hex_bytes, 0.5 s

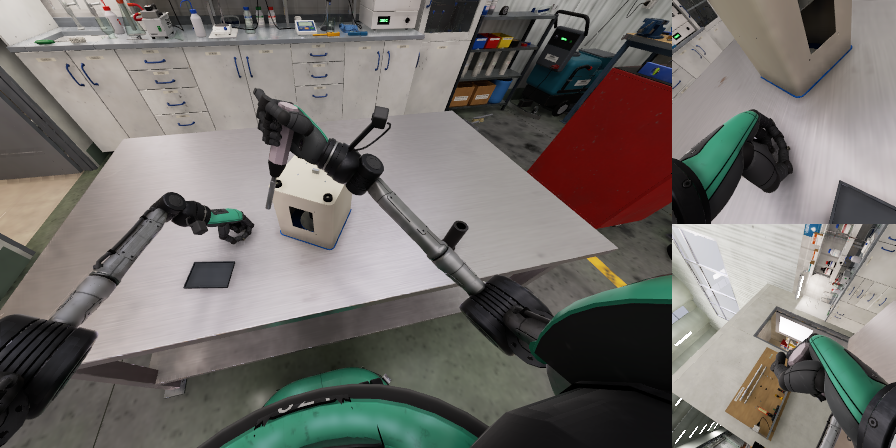R -135 159 361, -81 -42 -40, -38 -13 91, 0, tips 36 65 102, 20 37 70, 6 35 70, -9 30 68, -21 28 67. L -278 574 408, 14 98 -12, -65 0 -76, 0, tips 18 -40 105, 19 -53 107, 7 -44 67, -10 -42 60, -22 -41 54. Base. Camera 574, 1 77 64, 100 -2 0

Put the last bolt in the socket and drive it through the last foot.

800800800800800800FFF8008008008008008008008008007F67F47F480080080081580579B800800800FF980080080080180F7F68017F07C38057EB7E07F97F27E5800800800
